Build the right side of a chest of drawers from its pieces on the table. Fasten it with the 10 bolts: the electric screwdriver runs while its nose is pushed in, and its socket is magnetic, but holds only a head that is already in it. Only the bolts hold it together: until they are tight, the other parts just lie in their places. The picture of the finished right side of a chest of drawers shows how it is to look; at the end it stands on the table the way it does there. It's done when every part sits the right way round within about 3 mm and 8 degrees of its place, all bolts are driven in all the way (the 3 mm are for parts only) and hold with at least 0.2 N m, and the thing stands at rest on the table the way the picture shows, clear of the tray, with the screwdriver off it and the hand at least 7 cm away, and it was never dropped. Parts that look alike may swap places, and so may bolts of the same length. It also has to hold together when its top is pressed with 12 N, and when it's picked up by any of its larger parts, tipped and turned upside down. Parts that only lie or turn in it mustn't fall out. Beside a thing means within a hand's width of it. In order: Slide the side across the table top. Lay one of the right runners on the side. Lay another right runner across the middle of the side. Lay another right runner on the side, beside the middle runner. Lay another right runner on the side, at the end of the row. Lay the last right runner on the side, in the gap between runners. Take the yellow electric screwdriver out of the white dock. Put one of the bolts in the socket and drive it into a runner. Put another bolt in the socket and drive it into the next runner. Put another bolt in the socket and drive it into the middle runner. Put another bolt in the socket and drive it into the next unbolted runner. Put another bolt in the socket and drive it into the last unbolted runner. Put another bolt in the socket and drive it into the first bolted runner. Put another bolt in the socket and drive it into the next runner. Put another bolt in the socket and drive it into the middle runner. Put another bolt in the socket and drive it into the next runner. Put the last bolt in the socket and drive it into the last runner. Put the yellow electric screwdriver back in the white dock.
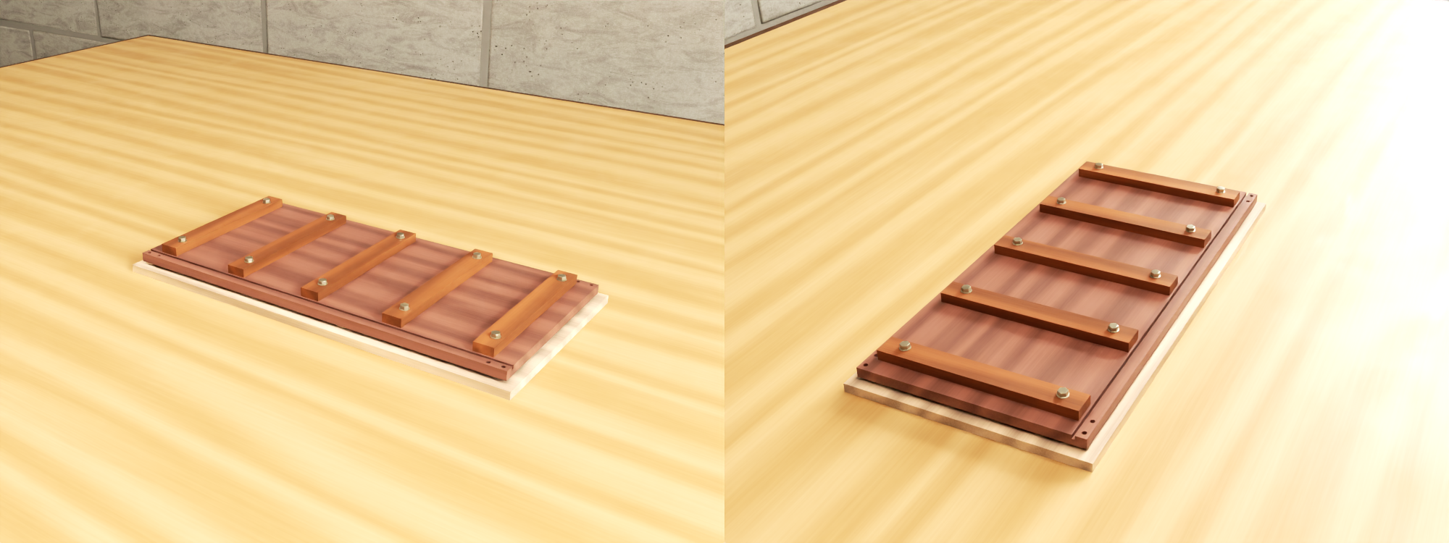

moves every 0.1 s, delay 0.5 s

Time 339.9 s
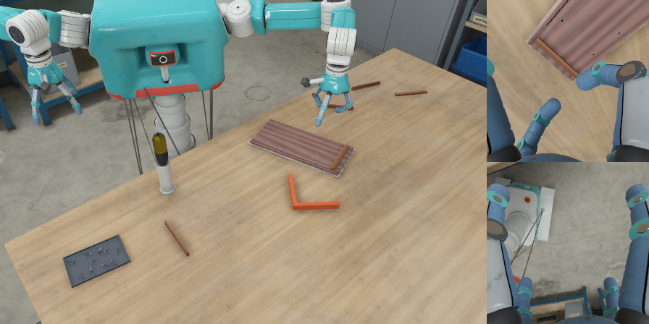C543 R377659474500600500407500538126t500427623i572500623m500572623r428500623e314611508 L564674493501600500414501551026t500520611i596500609m500481611r405500610e575635563

L455490511
L459490510e493491488
L466490508e493486491
L476493506
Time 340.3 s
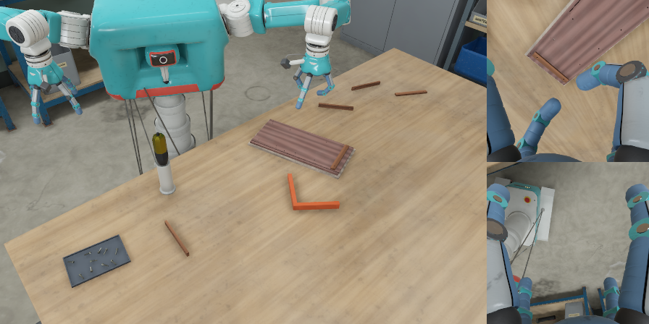C543 R377659474500600500407500538126t500427623i572500623m500572623r428500623e314611508 L551664495501600500414501551026t500520611i596500609m500481611r405500610e573631561

L485495504
L493498502
hold
hold
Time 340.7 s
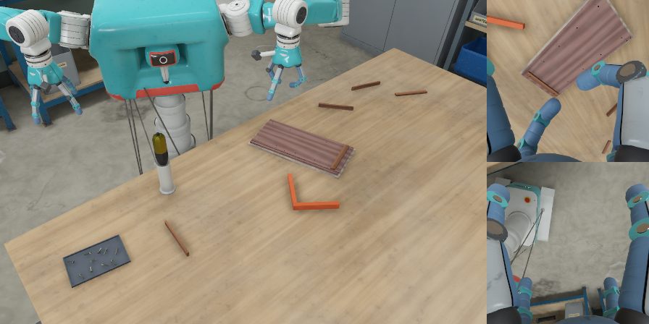C543 R377659474500600500407500538126t500427623i572500623m500572623r428500623e314611508 L532660500501600500414501551026t500520611i596500609m500481611r405500610e571628556

hold
hold
hold
hold
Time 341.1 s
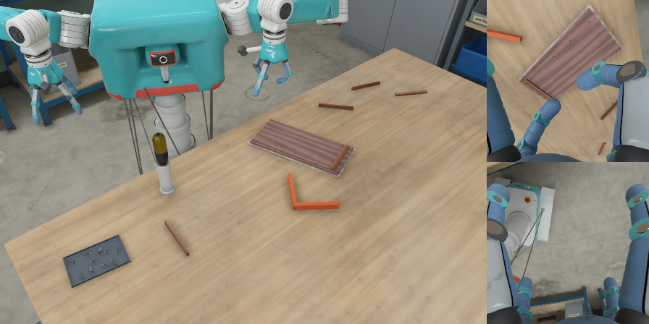C543 R377659474500600500407500538126t500427623i572500623m500572623r428500623e314611508 L523658502501600500414501551026t500520611i596500609m500481611r405500610e569626553

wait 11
B499500498
R497498502500501500500 L498498498500501500500 B498500490
R491498506500502500500 L493498494500503500500 B495500477
R483498510500504500500 L486498488500504500500 B492500462
R477498514500506500500 L481498485500505500500 B489499449
R476499514500506500500 L479498484500506500500 B487498438
R478500513500505500500 L479499485500506500500 B485497427
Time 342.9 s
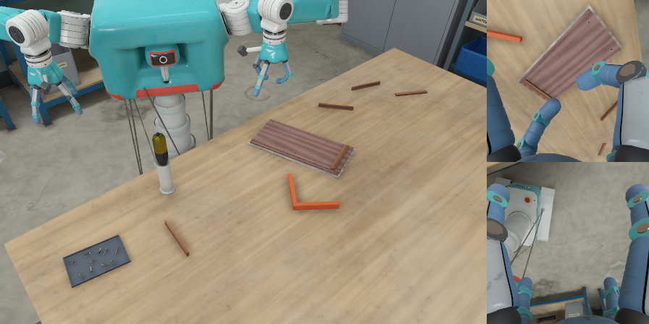C543 R377659474500600500407500538126t500427623i572500623m500572623r428500623e314611509 L523658502501600500414501551026t500520611i596500609m500481611r405500610e569626553

R478498514500505500500 L477499487499506500500 B484496416
R480498515500505500500 L478498490499505500500e483497484 B483494409
R484498514500505500500 L480498492500504500500 B483492403
R487499512500504500500 L483499495500503500500 B483491400
